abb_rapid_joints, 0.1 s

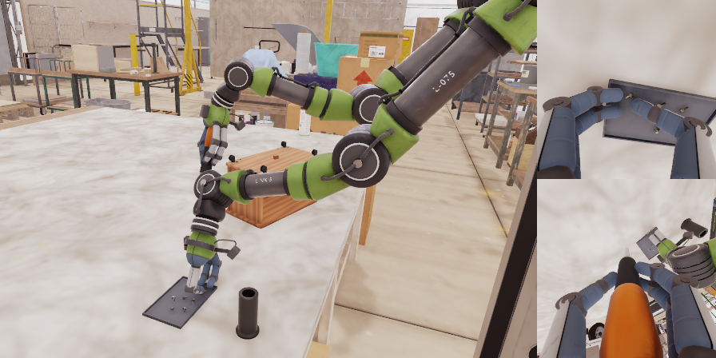R joints -20 38 70 -9 -77 -116, 707 53 251, 1 48 -88, -81 52 28, 19, tips 0 -18 144, 12 19 146, -12 17 146. L joints -4 29 45 -40 -81 -75, 614 256 4, 0 -1 -100, -4 100 -1, 10, tips 0 14 129, 12 -13 131, -12 -13 131. Torso joints 689. Base. Camera 247 913 565, 30 -89 -35, -94 -33 4
T_ROB_R: MoveAbsJ [-19.8,38.1,69.8,-8.7,-77.2,-116.0], vmax, fine, tool0;
T_ROB_R: g_MoveTo 18.9;
T_ROB_R: Set_thumb [0.0,-18.0,144.5];
T_ROB_R: Set_index [11.5,19.2,145.9];
T_ROB_R: Set_middle [-11.5,16.8,146.2];
T_ROB_L: MoveAbsJ [-3.8,29.1,44.7,-40.3,-81.0,-74.7], vmax, fine, tool0;
T_ROB_L: g_MoveTo 9.7;
T_ROB_L: Set_thumb [0.0,13.9,129.1];
T_ROB_L: Set_index [11.5,-12.8,130.6];
T_ROB_L: Set_middle [-11.5,-12.8,130.6];
Set_torso [689.1];
Set_base [0.0,0.0,0.0];

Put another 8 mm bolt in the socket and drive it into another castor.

T_ROB_R: MoveAbsJ [-19.8,38.1,70.0,-8.7,-77.4,-116.0], vmax, fine, tool0;
T_ROB_R: g_MoveTo 4.0;
T_ROB_R: Set_thumb [0.0,2.1,136.2];
T_ROB_R: Set_index [11.5,2.5,139.9];
T_ROB_R: Set_middle [-11.5,0.0,139.2];
T_ROB_L: MoveAbsJ [-3.7,29.0,44.7,-40.3,-80.8,-74.7], vmax, fine, tool0;
T_ROB_L: g_MoveTo 4.9;
T_ROB_L: Set_thumb [0.0,11.0,128.1];
T_ROB_L: Set_index [11.5,-9.8,129.6];
T_ROB_L: Set_middle [-11.5,-9.8,129.6];
